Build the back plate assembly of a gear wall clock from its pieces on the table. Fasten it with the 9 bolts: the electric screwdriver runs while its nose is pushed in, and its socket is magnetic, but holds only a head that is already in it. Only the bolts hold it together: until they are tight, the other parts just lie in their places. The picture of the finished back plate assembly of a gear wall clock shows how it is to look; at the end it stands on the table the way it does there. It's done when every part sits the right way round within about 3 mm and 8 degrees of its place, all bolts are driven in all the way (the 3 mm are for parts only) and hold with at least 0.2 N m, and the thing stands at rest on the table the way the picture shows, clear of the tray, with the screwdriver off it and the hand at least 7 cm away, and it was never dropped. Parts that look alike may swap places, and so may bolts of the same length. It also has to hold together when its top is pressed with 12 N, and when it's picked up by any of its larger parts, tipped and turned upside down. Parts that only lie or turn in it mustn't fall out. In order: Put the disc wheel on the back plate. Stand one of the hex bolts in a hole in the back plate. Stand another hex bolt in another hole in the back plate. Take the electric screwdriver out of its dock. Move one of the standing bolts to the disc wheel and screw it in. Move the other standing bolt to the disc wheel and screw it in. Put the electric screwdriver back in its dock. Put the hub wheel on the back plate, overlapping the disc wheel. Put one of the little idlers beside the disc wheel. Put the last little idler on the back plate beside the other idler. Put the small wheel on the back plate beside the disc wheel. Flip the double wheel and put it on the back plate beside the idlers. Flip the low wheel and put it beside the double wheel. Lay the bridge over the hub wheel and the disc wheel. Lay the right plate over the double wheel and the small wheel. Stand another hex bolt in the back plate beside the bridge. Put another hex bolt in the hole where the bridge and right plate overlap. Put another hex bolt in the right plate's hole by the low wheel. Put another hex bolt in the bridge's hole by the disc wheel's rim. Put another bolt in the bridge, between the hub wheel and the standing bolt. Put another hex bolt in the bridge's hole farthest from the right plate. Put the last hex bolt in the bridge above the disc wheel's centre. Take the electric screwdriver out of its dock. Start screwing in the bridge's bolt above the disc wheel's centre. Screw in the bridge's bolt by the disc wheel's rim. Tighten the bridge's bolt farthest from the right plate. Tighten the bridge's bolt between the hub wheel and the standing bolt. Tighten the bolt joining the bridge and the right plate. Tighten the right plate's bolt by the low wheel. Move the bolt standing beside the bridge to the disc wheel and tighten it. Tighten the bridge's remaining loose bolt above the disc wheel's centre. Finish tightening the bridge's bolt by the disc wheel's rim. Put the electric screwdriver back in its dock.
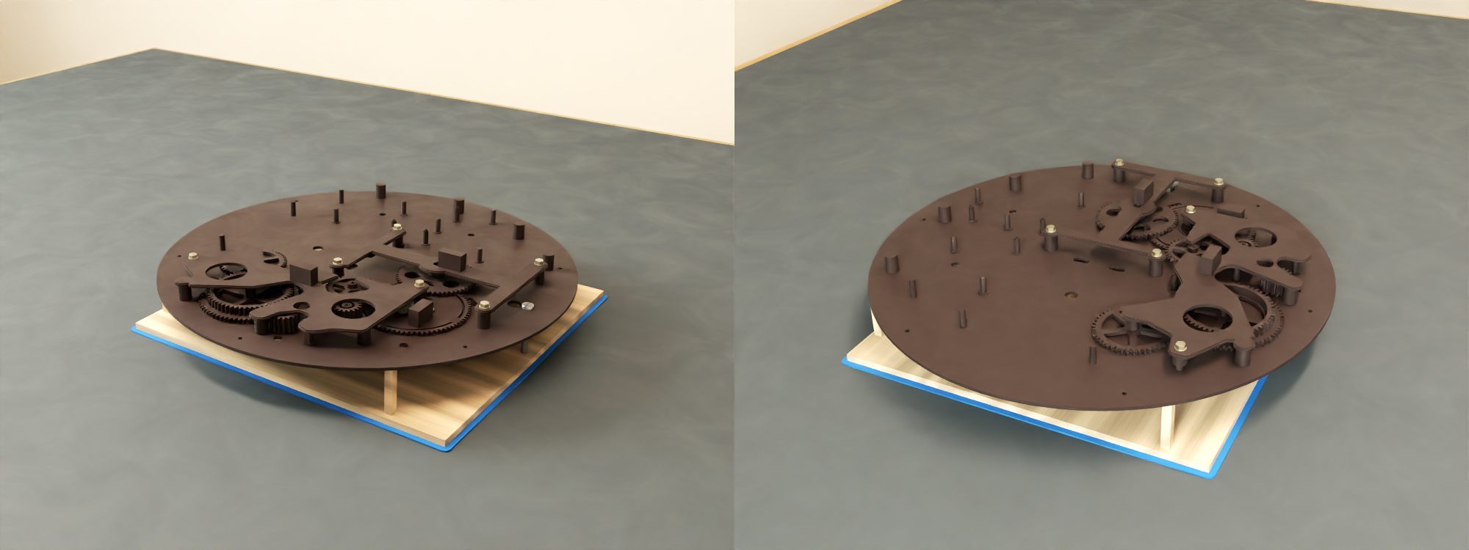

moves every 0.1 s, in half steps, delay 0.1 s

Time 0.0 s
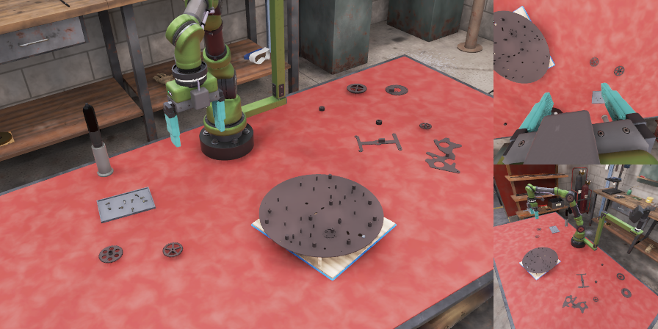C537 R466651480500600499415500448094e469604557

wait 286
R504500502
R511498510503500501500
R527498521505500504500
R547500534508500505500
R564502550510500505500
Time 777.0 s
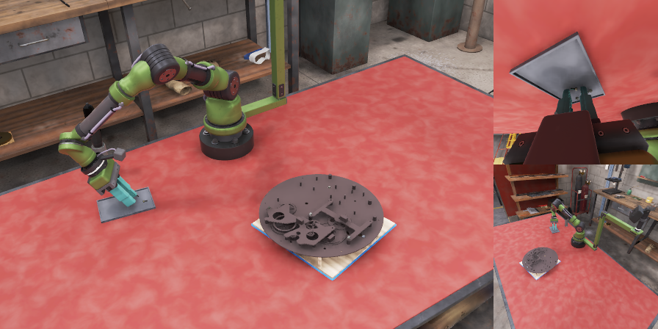C537 R408727519550586504492500600019e440631530

R499474498500514500500
R499458498500528500494
R497440499500546500500
R499430498500562500500
R499426498500572500504
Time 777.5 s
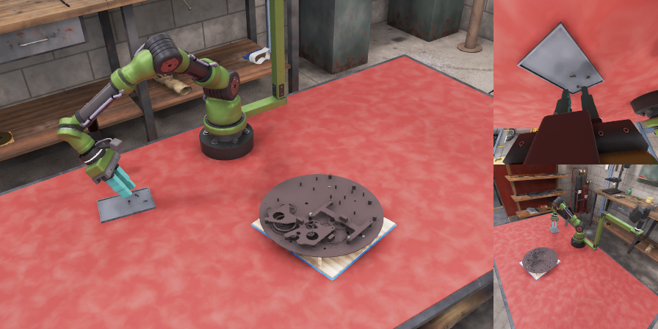C537 R407715518549586489520500598022e445622536

R497424499500576500500
R497432499500578500500e557458530
R496444498499578498500
R493468500498576497500
R491500501495576496500
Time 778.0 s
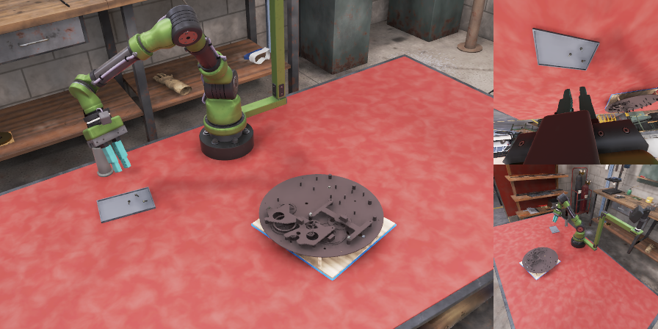C537 R406697518529586458581501559016e460612544

R493532500486570492500e525510480
R493554500473558491500
R494566501462542493500
R497568499454524494500
R499562498453510496500e386554480
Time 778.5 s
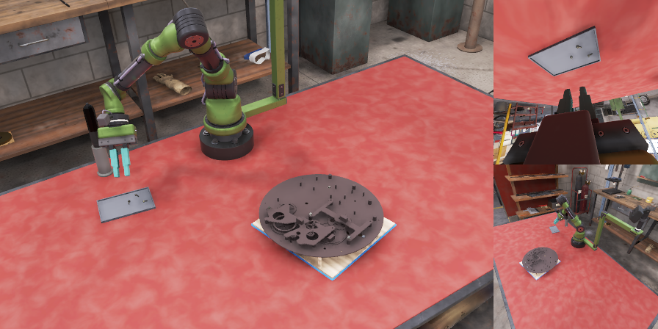C537 R405710518507571430600500510016e451617539

R499552498458504498500e396572473
R502542499470502497500e421568476
R500530500483500499500e451548486
R501516502491500501500
hold
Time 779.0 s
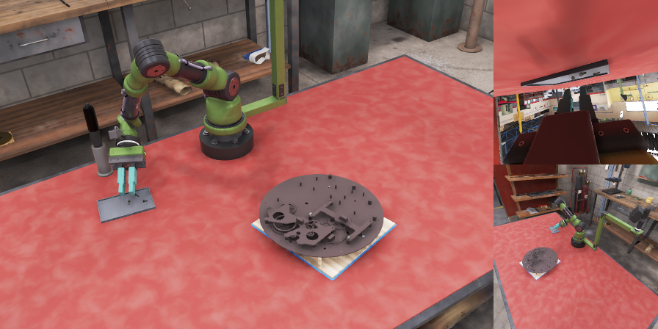C537 R405721518506548412600500507016e433631534

R500502500
hold
hold
hold
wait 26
R501502497500504500500e509510487
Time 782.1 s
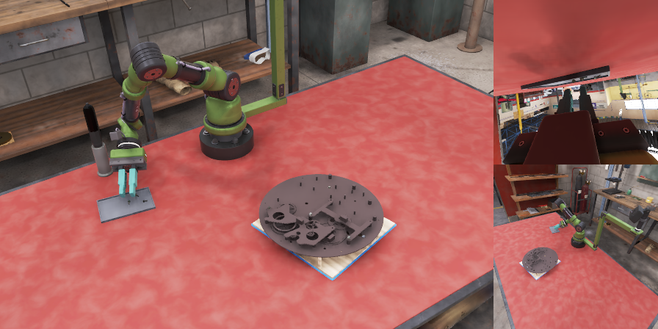C537 R405722518505547412600501506016e432632534

R501506497500508500500e514516477
R501510497500512500500
R499512498500512500500e512522478
R500510500e510524478
R500508500500502500500
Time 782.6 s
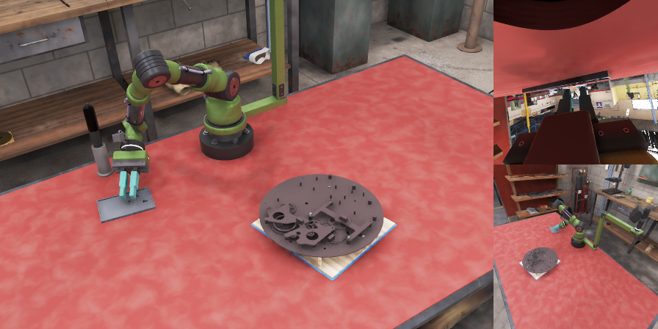C537 R405724518498547412600500498016e436637528

R498506501e504516488
R498504501
hold
hold
hold
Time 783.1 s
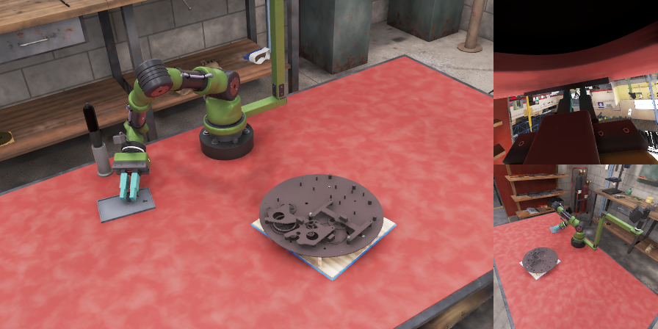C537 R405725518498547412600500498016e436639527

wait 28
R499502498500498500500e503508493
R499502498500492500500e500514493
R500502500500488500500
R500500500500488500500e493510500
R500500500500490500500
hold
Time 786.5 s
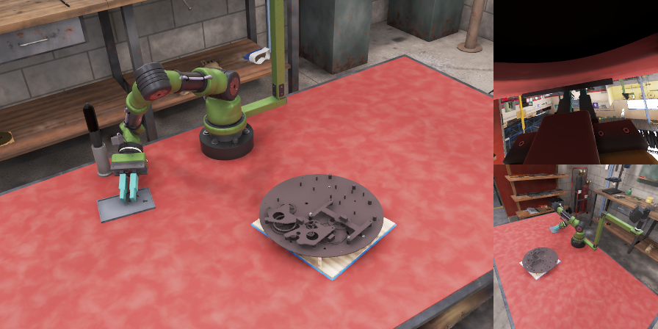C537 R405725517506547412600500507016e435642526

hold
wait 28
R500500500500500500483
hold
hold
hold
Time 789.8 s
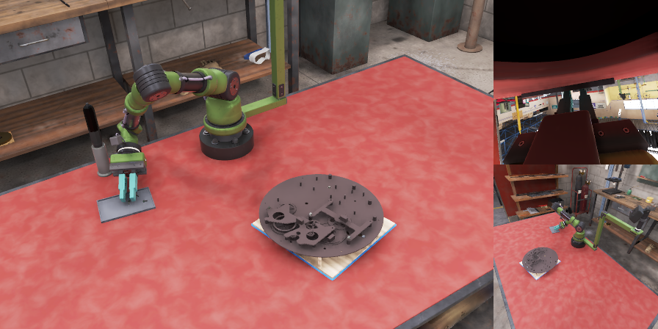C537 R405725518506547412600500507006e435642526

hold
hold
hold
hold
hold
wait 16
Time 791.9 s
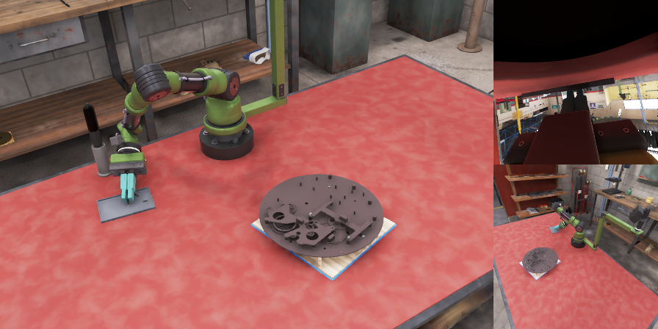C537 R405725518506547412600500507006e435642526

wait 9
R502498499
R502490499
R508476497500494500500
R525460494500486500500
R546444487500474500500
R568436481500460500500
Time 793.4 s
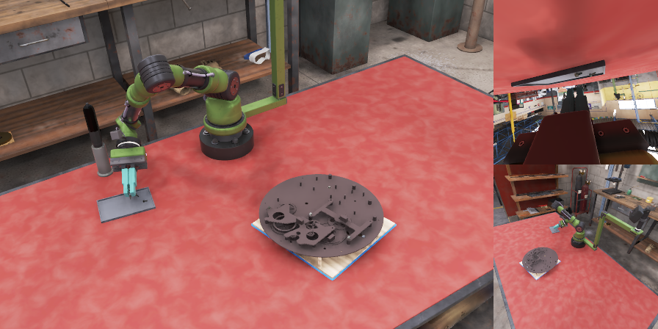C537 R410717516515547413598501518006e440633529

R586434479500450500500e559436527
R596434480499446498500
R597434482499442498500
R596438480500442500500
R597440482500442500500
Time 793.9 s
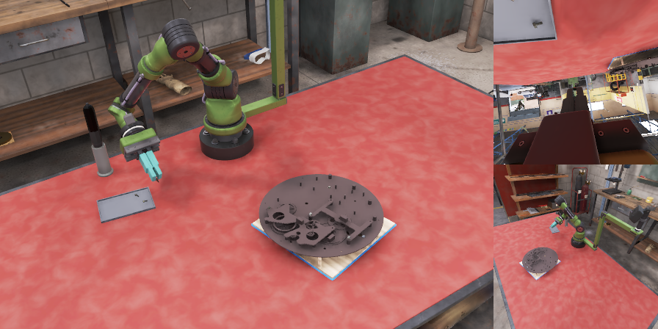C537 R435699510555548432578501563006e457616538

R596436484499442498500
R593432487499442498500
R588434483499442498500
R585436482501442497500
R591436483502442499500
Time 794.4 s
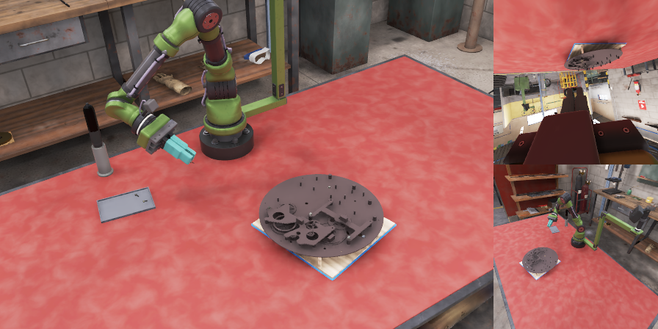C537 R460682506583547471533500594006e468607550

R597442482500440500500
R599454478499438498500
R599470478499436498500
R598484483499436498500
R593494487498436504500
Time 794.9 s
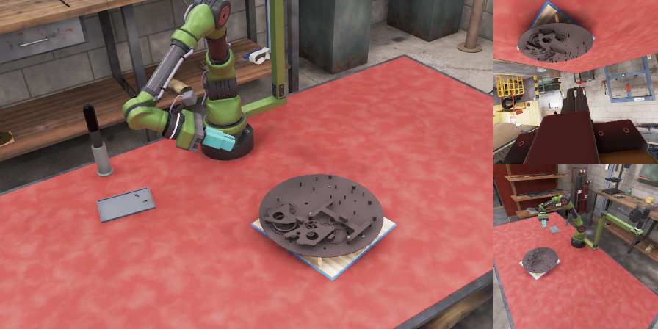C537 R487671500585548523473500596005e473609547

R588502485493436511500
R584508483485436521500e545528467
R584512480473436529500
R585518477464436532500
R584528476455438530500
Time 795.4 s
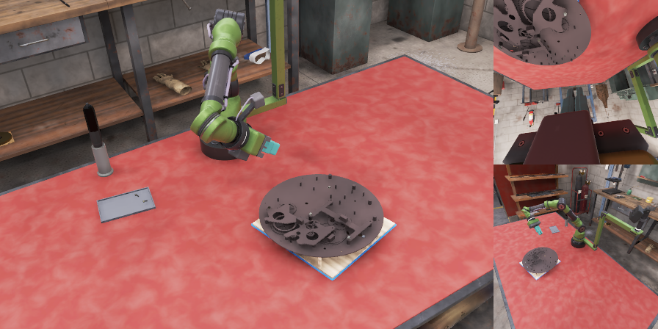C537 R511673495545571555422502562005e486616540

R583540474450440526500
R581550471449440520500
R579558472447442514500
R579562472448444507500
R581564475448446500500
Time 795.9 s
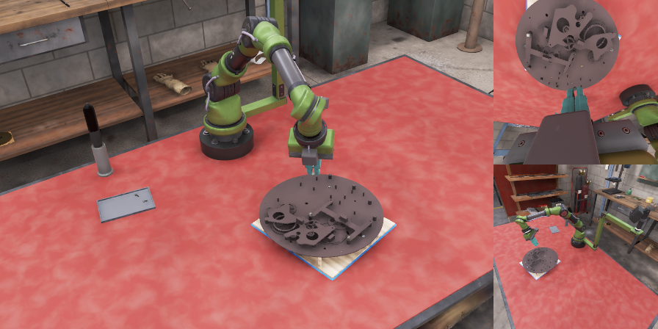C537 R534687488505596527400503509005e503620544

R583568481449446494500
R582570484451446490500
R579570486454448486500
R568568488462456484500
R553560490472468485500
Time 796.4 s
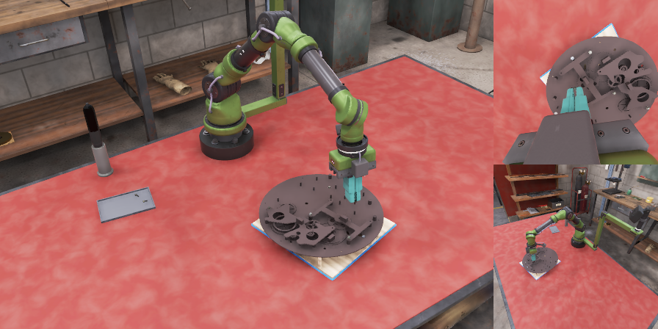C537 R556705483510599488409504459005e511620551

R533550493482482490500
R513534494492492495500
R502520496
hold
hold
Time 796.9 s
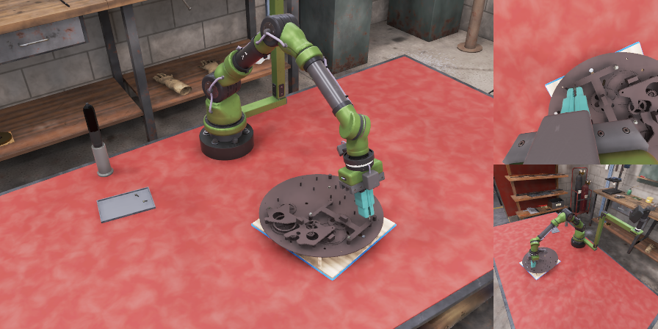C537 R561713482516597481413504450005e513622550

hold
hold
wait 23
R502496499
R501486497
R494478499501500502500
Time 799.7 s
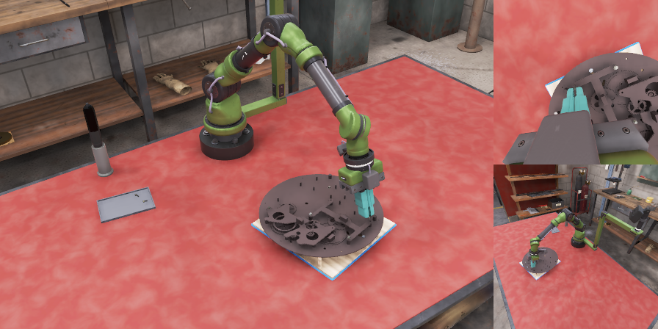C537 R561712482516597481413504450005e512622550

R486474504507500503500
R466480510517500508500
R437490513528500518500
R417498521538500523500
R403500530549498529500
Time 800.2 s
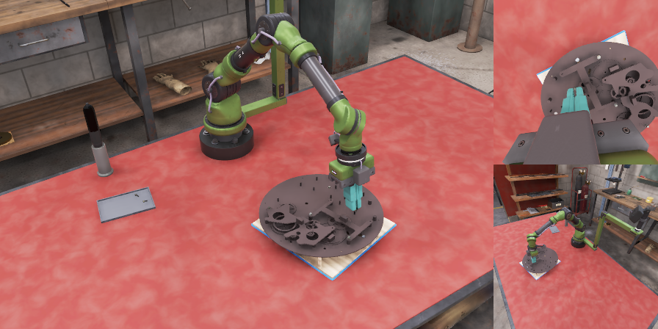C537 R548708485504600501413504451005e509621547

R394498534552498531500
R386496533553498533500
R382496534555498534500
R382498534555500534500
R385496532555498534500
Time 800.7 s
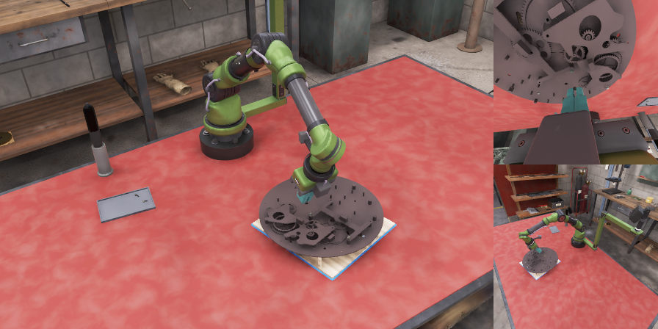C537 R517707494476585548413502452005e505630535

R387490526553498533500
R389488522549500529500
R389494522542500526500
R390498520531498519500
R391496519518498510500
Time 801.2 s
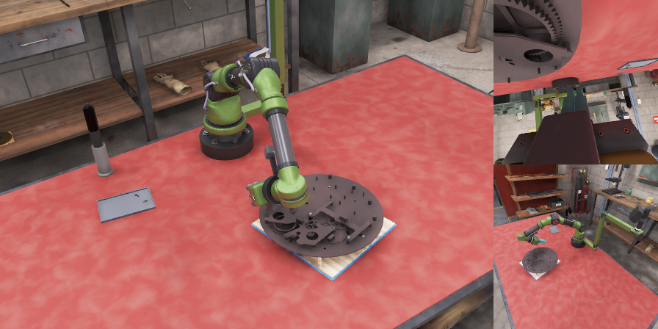C537 R487705501459551576412501452004e499639525

R391496519508498505500
R393500517
R394502519501498502500
R394502519501496502500
R394502519500496500500
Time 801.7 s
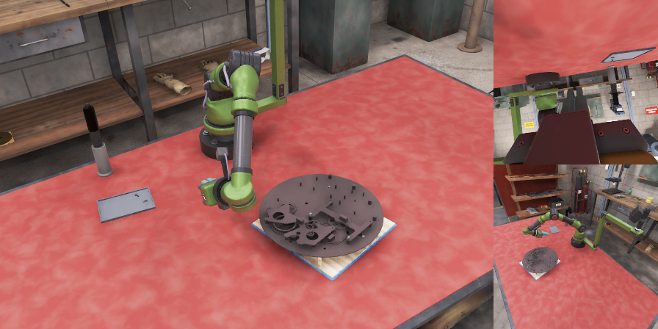C537 R457705507456546577413501450004e488632525

R393500517500496500500
R395500516500496500500
R395498516498494501500
R393504517
R394516515500496500500
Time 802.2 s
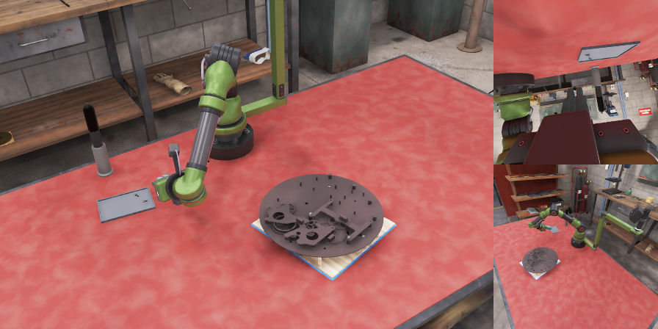C537 R428705512454547575415501447004e477629525

R398536514500496500500
R402554514500494500500
R416562513
R434562511
R458550508498496501500
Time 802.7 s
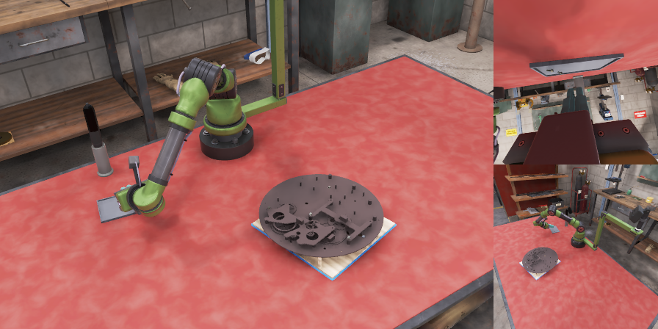C537 R403719516452546574417501445004e464639519

R480534503
R496518500
R500508500
hold
R500500500
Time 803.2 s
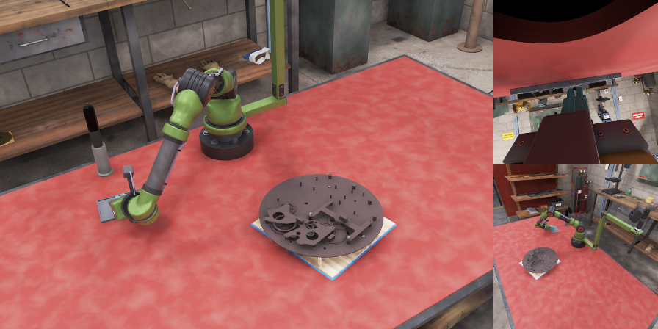C537 R401724516450547573417501444004e463641517

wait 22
R500502500
R501504502
R501504502
R501504502
R499506503
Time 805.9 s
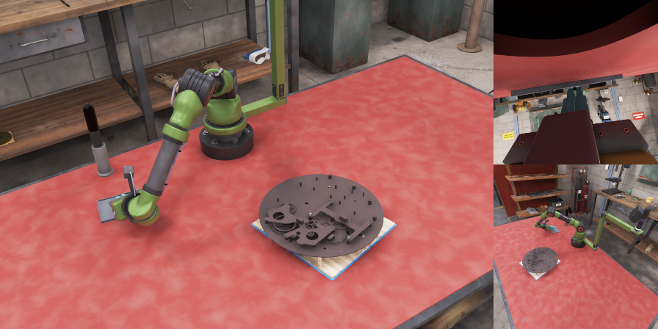C537 R401725517450547573417501444004e463642517

R499506503
R499504503
R501502502
R501502502
hold
hold
